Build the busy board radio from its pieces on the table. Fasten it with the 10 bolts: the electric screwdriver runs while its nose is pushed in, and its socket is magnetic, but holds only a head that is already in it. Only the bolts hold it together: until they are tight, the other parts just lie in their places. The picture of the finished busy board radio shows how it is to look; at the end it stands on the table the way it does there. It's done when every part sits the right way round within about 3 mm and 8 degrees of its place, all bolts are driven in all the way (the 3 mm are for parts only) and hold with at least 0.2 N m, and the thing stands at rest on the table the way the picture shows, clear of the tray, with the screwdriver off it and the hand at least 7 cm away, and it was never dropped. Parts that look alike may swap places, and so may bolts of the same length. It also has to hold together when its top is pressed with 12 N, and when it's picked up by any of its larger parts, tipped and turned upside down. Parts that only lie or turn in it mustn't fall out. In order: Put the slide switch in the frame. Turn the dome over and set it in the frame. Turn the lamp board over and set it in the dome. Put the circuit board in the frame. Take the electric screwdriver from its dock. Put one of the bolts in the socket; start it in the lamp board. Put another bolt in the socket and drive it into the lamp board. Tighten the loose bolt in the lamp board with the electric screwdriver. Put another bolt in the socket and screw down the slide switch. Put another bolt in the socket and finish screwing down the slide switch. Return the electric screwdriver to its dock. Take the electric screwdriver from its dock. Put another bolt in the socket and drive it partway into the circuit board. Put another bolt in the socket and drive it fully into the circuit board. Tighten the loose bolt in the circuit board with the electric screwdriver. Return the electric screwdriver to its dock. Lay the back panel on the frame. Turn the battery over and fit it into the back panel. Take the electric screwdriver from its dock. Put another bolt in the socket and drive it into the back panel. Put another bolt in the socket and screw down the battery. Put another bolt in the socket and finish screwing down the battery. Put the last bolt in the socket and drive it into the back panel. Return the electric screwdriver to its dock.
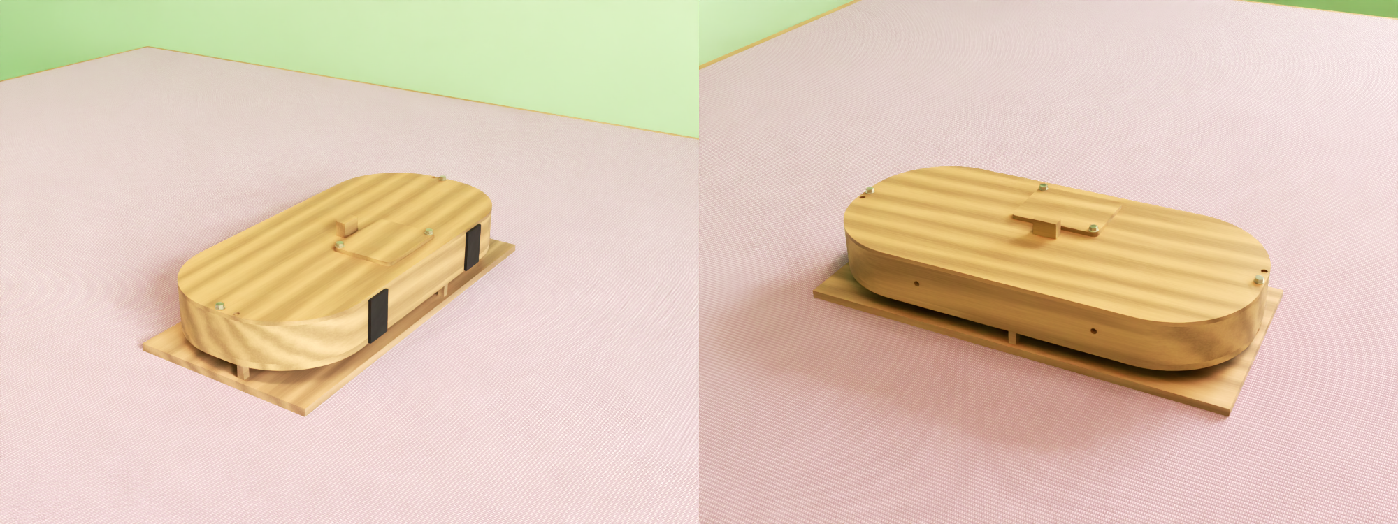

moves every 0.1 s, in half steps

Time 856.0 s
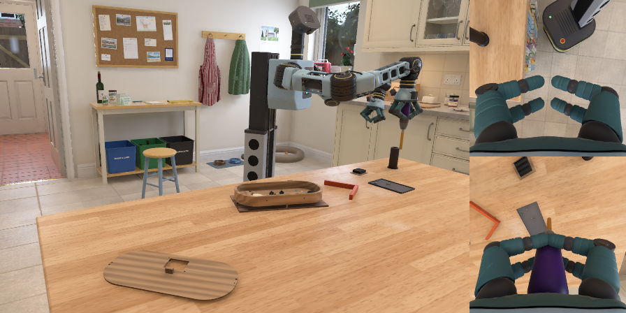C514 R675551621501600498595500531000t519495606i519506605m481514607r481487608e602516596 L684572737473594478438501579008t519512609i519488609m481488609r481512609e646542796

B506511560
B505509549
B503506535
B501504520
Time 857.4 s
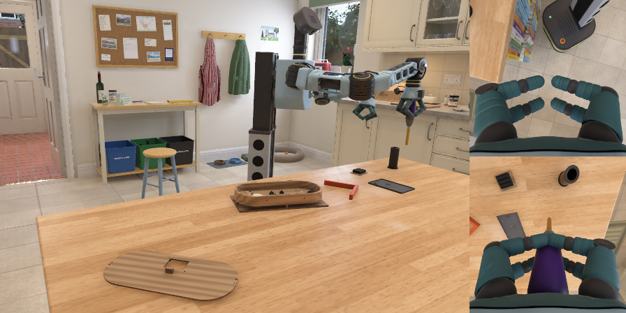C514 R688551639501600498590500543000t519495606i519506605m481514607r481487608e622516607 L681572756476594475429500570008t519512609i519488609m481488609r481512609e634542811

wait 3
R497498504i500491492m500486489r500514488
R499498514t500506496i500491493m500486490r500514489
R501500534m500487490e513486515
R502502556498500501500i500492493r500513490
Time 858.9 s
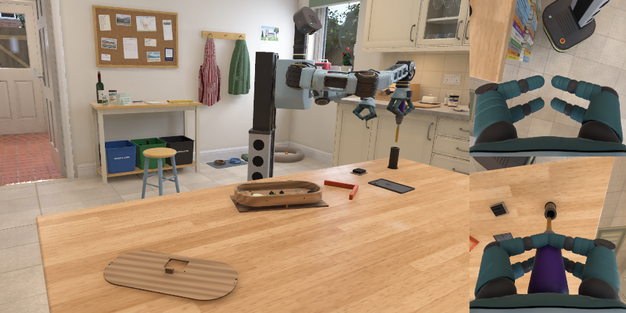C514 R690553669499600496591502542000t519495606i519506605m481514608r481487608e632514625 L681572756476594475429500570008t519512609i519488609m481488609r481512609e634542811

hold
hold
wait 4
R497500499
R497506499
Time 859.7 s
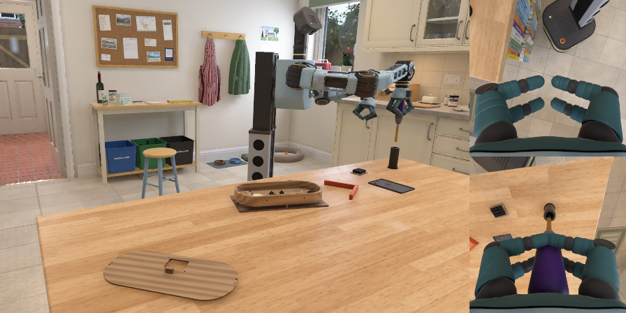C514 R690553670500600496591502542000t519495606i519506605m481514608r481487608e632515625 L681572756476594475429500570008t519512609i519488609m481488609r481512609e634542811

R498516501
R498528501
R497534499500498500500e500510500
R496534497
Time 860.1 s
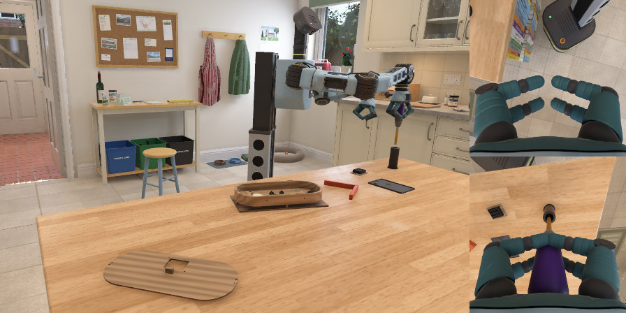C514 R690558670499600496590502543000t519495606i519506605m481514608r481487608e632516626 L681572756476594475429500570008t519512609i519488609m481488609r481512609e634542811

R496526497
R496518497
hold
R496502497
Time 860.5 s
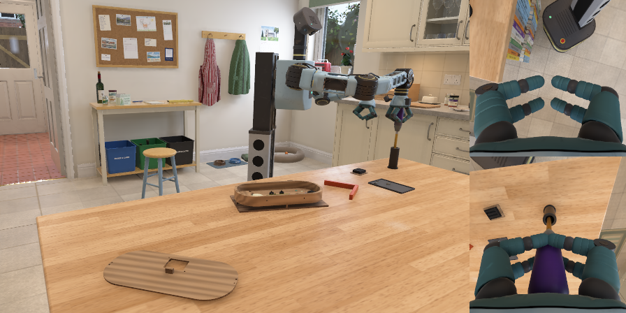C514 R690562670499600496590502543000t519495606i519506605m481514608r481487608e632518625 L681572756476594475429501570008t519512609i519488609m481488609r481512609e634543811

hold
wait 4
R497502499
R497510499
R497528499
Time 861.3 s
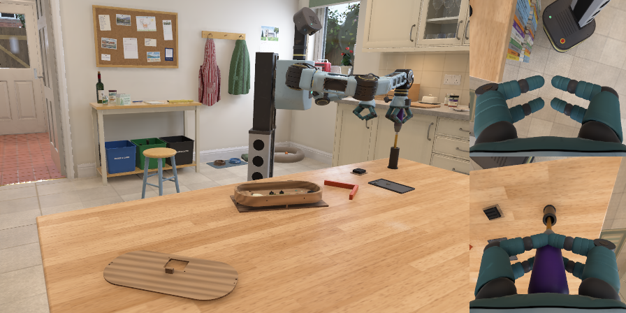C514 R690563670499600496590502543000t519495606i519506605m481514608r481487608e632518625 L681572756476594475429500570008t519512609i519488609m481488609r481512609e634543811

R499548498
R497562499
R497568499
R496560500
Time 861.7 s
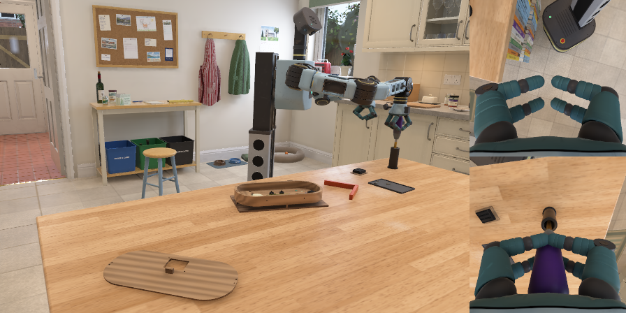C514 R691573670499600496590502543000t519495606i519506605m481514608r481487608e631523625 L681572756476594475429500570008t519512609i519488609m481488609r481512609e634543811

R496546500
R496528500
hold
hold
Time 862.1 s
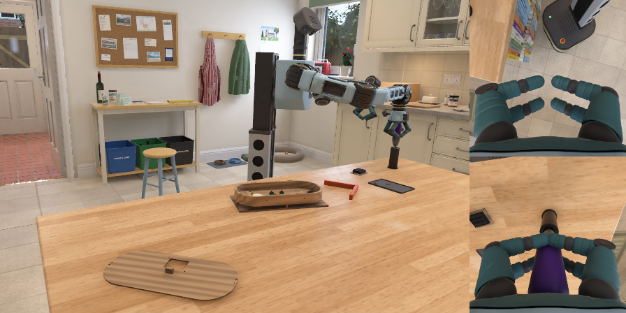C514 R690580670499600496590502543000t519495606i519506605m481514608r481487608e630526626 L681572756476594475429500570008t519512609i519488609m481488609r481512609e634543811

hold
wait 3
R497500499
R497504499
R497508499
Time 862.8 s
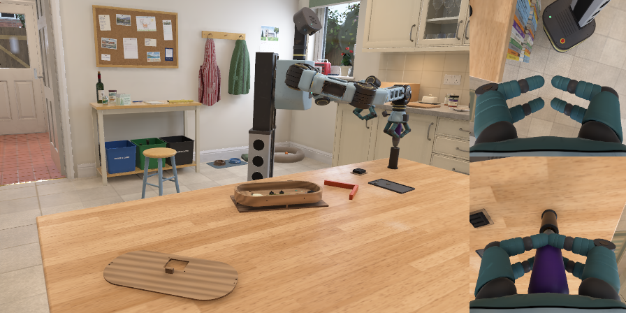C514 R690580670499600496590502543000t519495606i519506605m481514608r481487608e630526626 L681572756476594475429500570008t519512609i519488609m481488609r481512609e634543811

R496510497
R496510497
R498508497
R499508498
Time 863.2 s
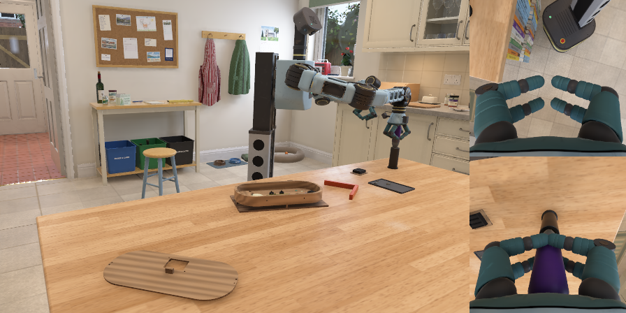C514 R690582670499600496590502543000t519495606i519506605m481514608r481487608e630527626 L681572756476594475429500570008t519512609i519488609m481488609r481512609e634543811

R497506499
R497508499
R495506498
R496508500
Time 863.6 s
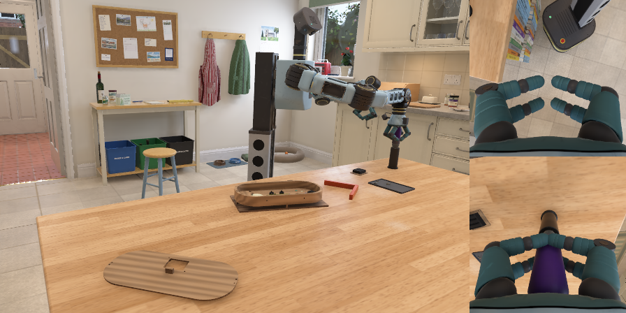C514 R691584670500600496590502543000t519495606i519506605m481514608r481487608e630528626 L681572756476594475429500570008t519512609i519488609m481488609r481512609e634543811

R496508500
R497496499
R496496500
hold
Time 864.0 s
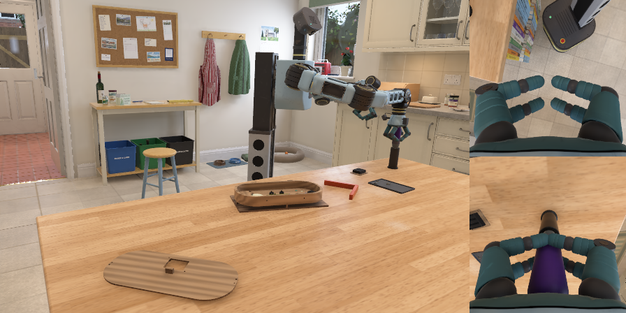C514 R691584670500600496590502543000t519495606i519506605m481514608r481487608e630528626 L681572756476594475429500570008t519512609i519488609m481488609r481512609e634543811

hold
hold
hold
hold
R496498500t500503499i500494496m500490493r500510493
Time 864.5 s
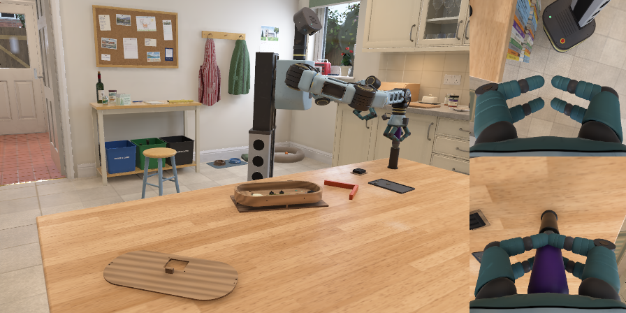C514 R691584670500600496590502543000t519495606i519506605m481514608r481487608e630528626 L682572756476594475429500570008t519512609i519488609m481488609r481512609e634543811

Rt500491506i500506505m500500502r500499502
Rt500479510i500522511m500515509r500484509
Rt500473511i500529512m500521510r500478510
Rt500474507i500532510m500523509r500476508
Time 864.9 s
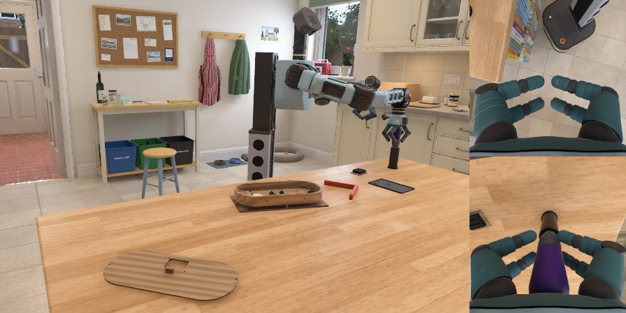C514 R690584670500600496590502543035t519474616i519525616m481527616r481473616e630528626 L681572756476594475429501570008t519512609i519488609m481488609r481512609e634543811

Rt500486503i500519504m500515504r500487503
Ri500507501m500505501r500495501
Ri500499500
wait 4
R497494499
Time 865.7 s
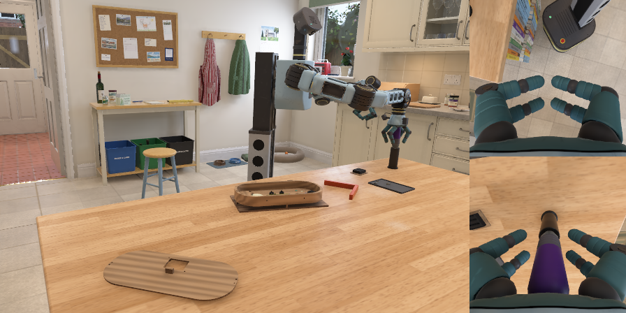C514 R690584670499600496590502543055t519464618i519535618m481536618r481464618e630528626 L681572756476594475429500570008t519512609i519488609m481488609r481512609e634543811

R497488499
R497474499
R499460498
R499442498
